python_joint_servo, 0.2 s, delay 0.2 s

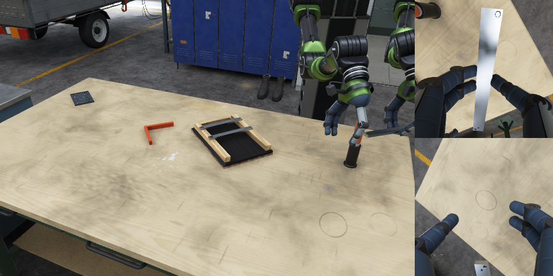R joints 0 56 67 5 -70 155, 851 -234 284, 28 -18 -94, -91 -36 -20, 70, tips 0 -44 145, 12 43 147, -12 43 147. L joints -24 67 49 -23 -82 -133, 788 -57 273, 5 -14 -99, 91 41 -1, 14, tips 0 16 144, 12 -15 146, -12 -15 146. Torso joints 517. Base. Camera 1652 -552 764, -85 -5 -53, -6 100 0
right.servo_j([-0.003, 0.986, 1.177, 0.094, -1.224, 2.707])
right.gripper.move(0.070)
right.move_thumb(0.000, -0.044, 0.145)
right.move_index(0.012, 0.043, 0.147)
right.move_middle(-0.012, 0.043, 0.147)
left.servo_j([-0.413, 1.164, 0.852, -0.409, -1.436, -2.316])
left.gripper.move(0.014)
left.move_thumb(0.000, 0.016, 0.144)
left.move_index(0.012, -0.015, 0.146)
left.move_middle(-0.012, -0.015, 0.146)
torso.move(0.517)
base.move(0.000, 0.000, 0.000)

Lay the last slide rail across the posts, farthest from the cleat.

right.servo_j([-0.003, 0.939, 1.190, 0.096, -1.177, 2.701])
left.servo_j([-0.411, 1.103, 0.900, -0.409, -1.407, -2.307])
left.gripper.move(0.000)
left.move_thumb(0.000, -0.002, 0.137)
left.move_index(0.012, 0.001, 0.139)
left.move_middle(-0.012, 0.001, 0.138)
torso.move(0.565)
